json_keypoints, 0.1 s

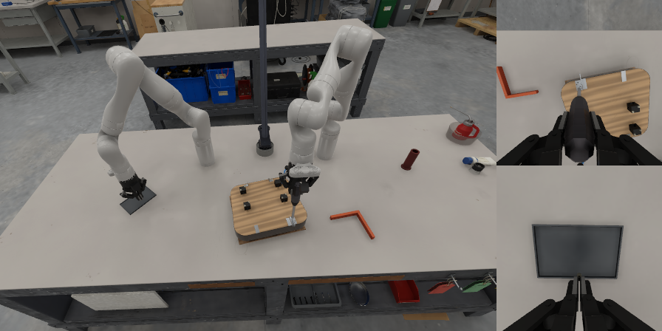R 335 -616 59, 0 1 -100, -77 64 0, 2. L 500 77 257, 2 0 -100, 0 -100 0, 30. Camera 1043 -77 929, -71 -2 -71, 2 100 -5
{"right": {"points": [334.9, -617.2, 178.5, 343.6, -623.1, 58.5, 326.7, -609.0, 58.6]}, "left": {"points": [498.3, 77.2, 376.8, 500.2, 51.8, 256.8, 500.2, 102.3, 256.8]}}

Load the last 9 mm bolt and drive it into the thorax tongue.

{"right": {"points": [342.2, -594.7, 217.3, 350.6, -593.2, 97.2, 333.3, -583.2, 97.8]}, "left": {"points": [497.2, 78.2, 371.8, 499.6, 59.2, 251.7, 499.7, 98.8, 252.0]}}
